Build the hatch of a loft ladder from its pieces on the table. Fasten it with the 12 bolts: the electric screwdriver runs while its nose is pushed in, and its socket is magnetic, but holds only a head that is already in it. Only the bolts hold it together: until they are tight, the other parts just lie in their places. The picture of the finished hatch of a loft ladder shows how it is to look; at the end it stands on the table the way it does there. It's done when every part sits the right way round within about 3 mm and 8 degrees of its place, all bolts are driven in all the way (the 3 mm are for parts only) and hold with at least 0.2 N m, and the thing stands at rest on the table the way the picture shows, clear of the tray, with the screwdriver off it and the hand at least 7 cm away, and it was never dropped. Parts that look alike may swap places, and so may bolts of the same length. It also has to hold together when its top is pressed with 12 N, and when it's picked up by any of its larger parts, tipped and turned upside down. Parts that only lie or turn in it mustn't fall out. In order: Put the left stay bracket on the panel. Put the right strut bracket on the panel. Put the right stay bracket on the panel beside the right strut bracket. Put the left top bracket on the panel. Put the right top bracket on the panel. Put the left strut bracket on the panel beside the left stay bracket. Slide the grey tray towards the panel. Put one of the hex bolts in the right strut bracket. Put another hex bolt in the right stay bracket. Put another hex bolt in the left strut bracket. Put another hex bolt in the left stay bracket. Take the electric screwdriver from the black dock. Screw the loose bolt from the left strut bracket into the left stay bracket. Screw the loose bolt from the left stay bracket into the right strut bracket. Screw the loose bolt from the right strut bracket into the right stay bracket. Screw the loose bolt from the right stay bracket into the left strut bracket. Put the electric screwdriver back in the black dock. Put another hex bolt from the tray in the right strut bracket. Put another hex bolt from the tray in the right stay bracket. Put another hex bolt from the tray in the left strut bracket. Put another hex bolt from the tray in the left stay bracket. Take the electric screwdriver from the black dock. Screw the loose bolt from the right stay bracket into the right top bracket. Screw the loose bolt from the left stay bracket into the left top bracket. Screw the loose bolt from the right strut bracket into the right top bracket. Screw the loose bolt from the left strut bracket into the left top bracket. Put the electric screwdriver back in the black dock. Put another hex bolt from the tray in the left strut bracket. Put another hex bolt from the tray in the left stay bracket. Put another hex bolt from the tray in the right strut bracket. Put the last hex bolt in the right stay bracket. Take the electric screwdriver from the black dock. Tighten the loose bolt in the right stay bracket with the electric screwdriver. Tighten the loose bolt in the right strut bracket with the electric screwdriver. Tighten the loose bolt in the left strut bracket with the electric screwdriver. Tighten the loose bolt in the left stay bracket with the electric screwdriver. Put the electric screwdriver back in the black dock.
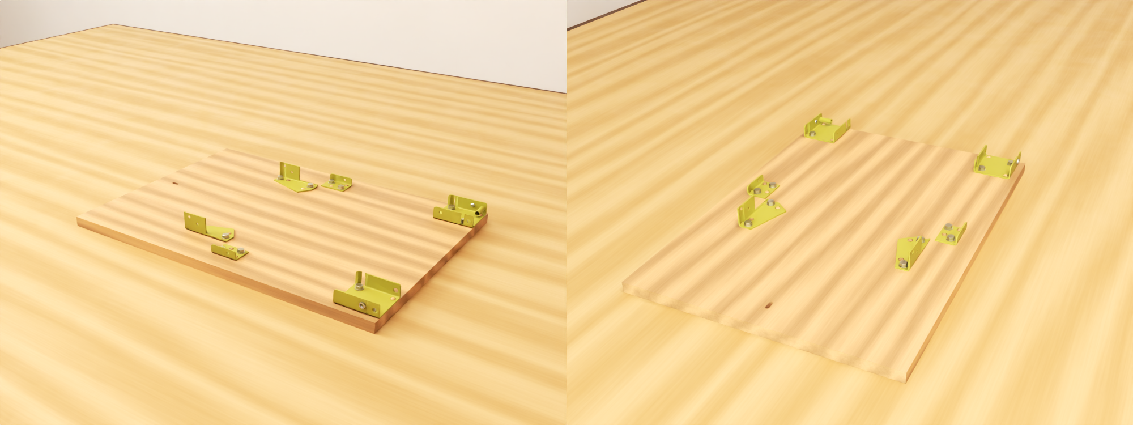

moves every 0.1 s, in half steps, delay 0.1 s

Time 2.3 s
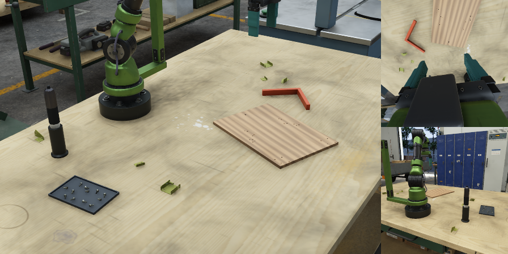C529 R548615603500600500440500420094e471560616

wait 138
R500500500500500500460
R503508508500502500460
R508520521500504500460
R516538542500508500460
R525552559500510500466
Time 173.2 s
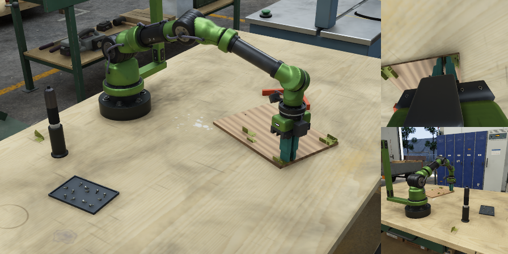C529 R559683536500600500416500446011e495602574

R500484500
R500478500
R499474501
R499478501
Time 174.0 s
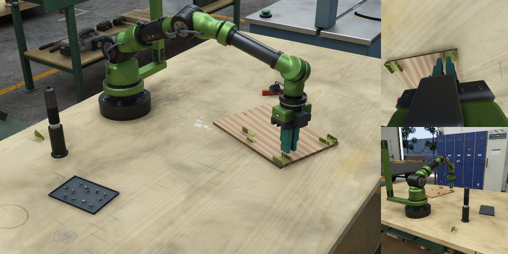C529 R559676537500600500416500446011e495599575

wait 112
R500498500500500500529
R496490499
R490478499500504500500
R480452498500510500500
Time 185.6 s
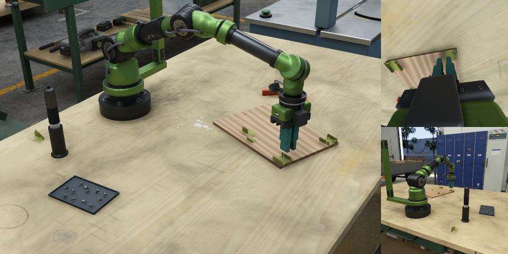C529 R559675536500600500416500446011e494599575

R472424498500514500500
R463410498500516500500
R459406500500518500500
R459406500500518500500
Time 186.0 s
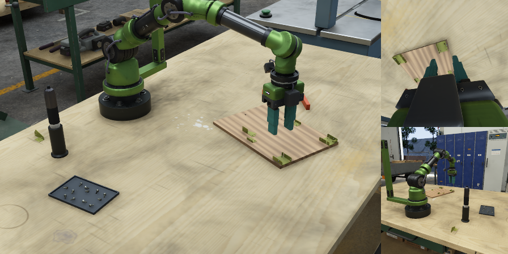C529 R552658536500600499410500456040e489588578

R460404501501518501500
R460404501501518501500
R462404503500518500500
R458412501500520500500e468468514
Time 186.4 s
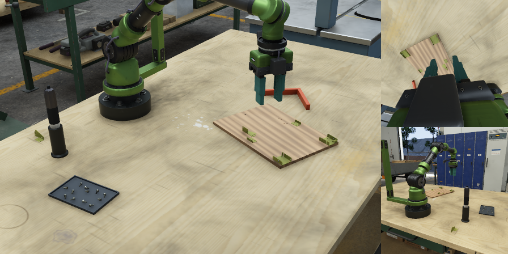C529 R543637536500600500405500469040e481578582

R451422503501524501500
R434446501501536501500
R415474500500546500500
R402492499500554500500
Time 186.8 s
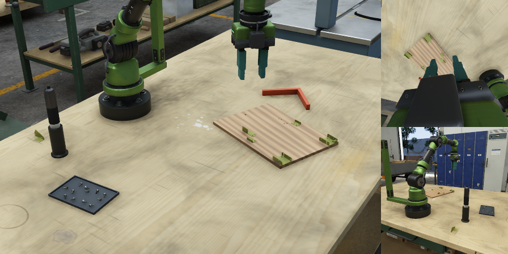C529 R530623537500600500400500492040e473570586

R397498502501558501500
R395500503501560501500
R397500508500560500500
R397500510500560500500
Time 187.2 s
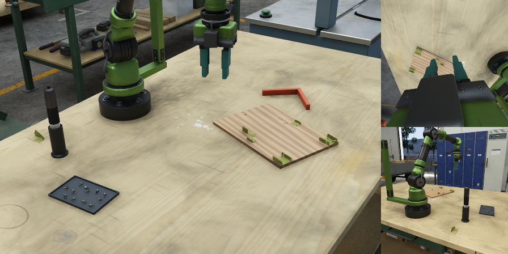C529 R508622537500600500406500535040e459560596

R398500509501562501500
R398498500501558501500
R401496489501552501500
R404498476500548503500
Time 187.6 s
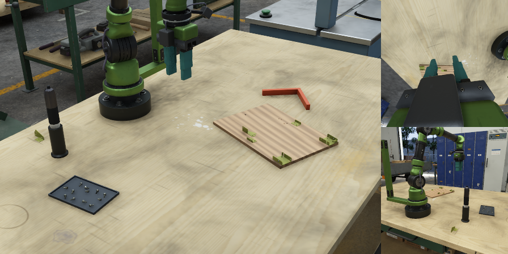C529 R485622538501600500431500573040e450556606

R408498463499544501500
R408500458500542500500
R407502456500542500500
R408502466500546500500
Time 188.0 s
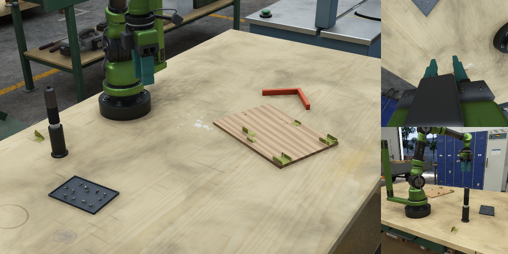C529 R465622530500600500460500592040e446556606

R409500480500550500500
R409500500500554503500
R410500520500558503500
R413500531500562500500
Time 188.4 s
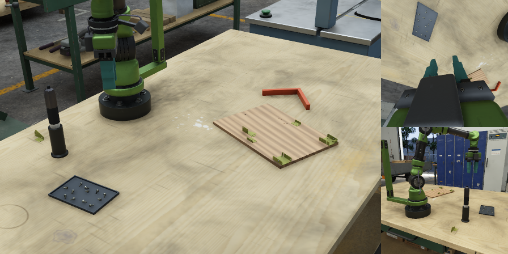C529 R445622528500600500498500600040e444556604

R418500535500564500500
R422500542500562500500
R424500546500562500500
R428500548500564500500
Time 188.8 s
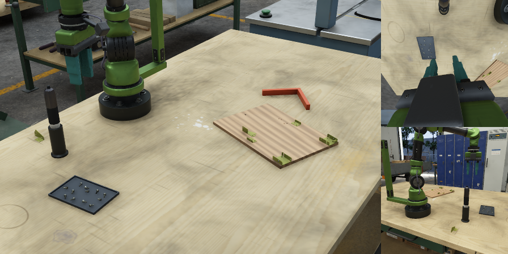C529 R427622536501600500545500589040e441554611

R432498549501564501500
R435498552501562501500
R440500556500562500500
R444502557500562500500
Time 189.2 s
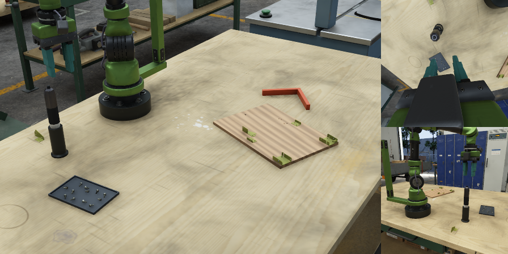C529 R412622547501600500581500558040e438554619

R444502554501564501500
R448500555501564501500
R452500560500562500500
R457504558500560500500e494504538
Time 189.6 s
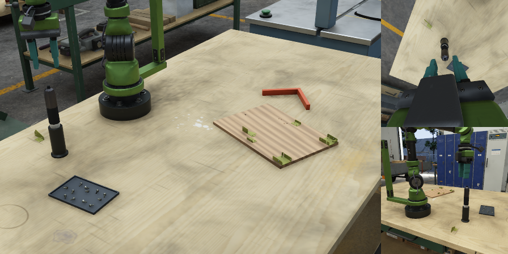C529 R400622560500600500599500513040e437554627

R459510555501560501500
R466530545501550501500
R473556535500540500500e493502507
R478578523500530500500
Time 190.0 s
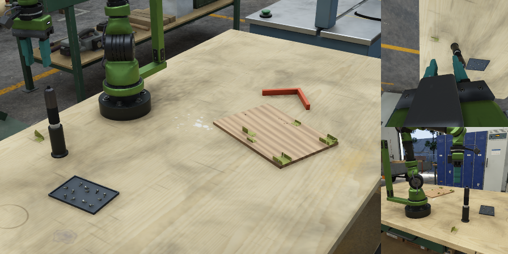C529 R392627571500600500596500472040e437555633

R482590513500522500500
R485598513501520501500
R485602516500520503500
R485604516499520501500
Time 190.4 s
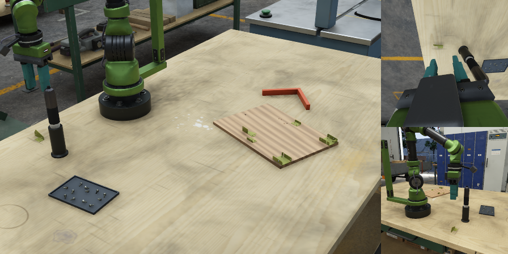C529 R388647575500600500589500455040e436554626

R486602515499518499500
R488590513500516500500e499518387
R488574510499514501500e501524394
R489548506499510501500
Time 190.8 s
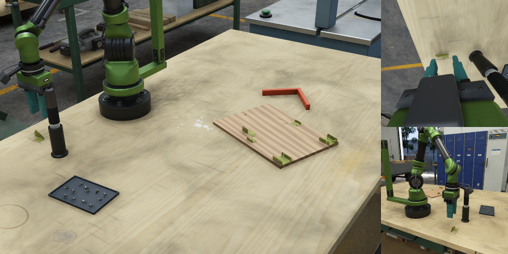C529 R385669578501600500582500443040e435556604

R494524503
Re502504486
R500500500
R500500500
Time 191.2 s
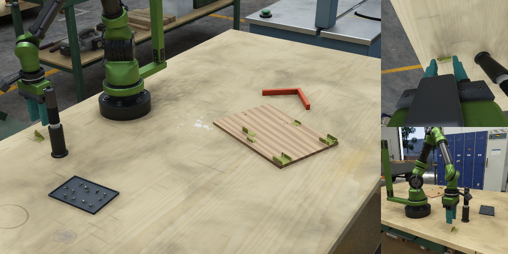C529 R384673578500600500580500441040e435559594

hold
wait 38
R496504496501504501517
R485512486501508501500e497516462
R480518481500510500500e495524446
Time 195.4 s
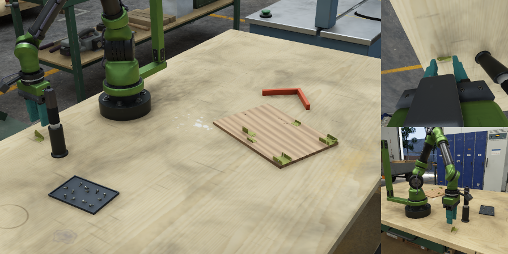C529 R383674578500600500579500439040e435560593

R481518482500510500500
R485514486499508501500
Re498510484
R499502499500500500500
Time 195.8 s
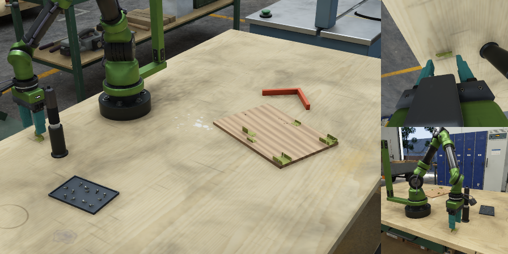C529 R379678574500600500575500434057e433564584

R500500500
hold
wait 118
R500502500
R500510500
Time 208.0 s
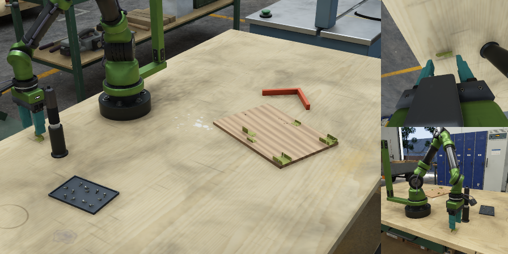C529 R379678574500600500575500434057e434565582

R500518500e497512480
R500526500e498520468
R499528499e496524466
R499522499
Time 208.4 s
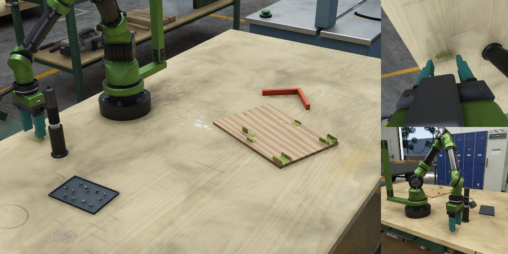C529 R379681574500600500575500434057e433567578

R500514500e501514482
R500508500
Re505508489
hold
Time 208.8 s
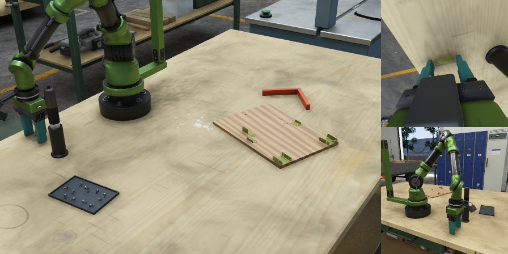C529 R379685574500600500575500434057e433571574

hold
R500500500
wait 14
R500500500500500500460
R500500500500500500460
R500500500500500500460
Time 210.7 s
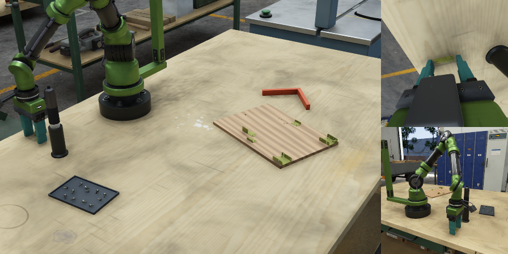C529 R379685574500600500575500434057e433571573

R500500500500500500460
R500500500500500500490
R500500500500500500490
R500500500500500500490
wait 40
R500498500
R500496500
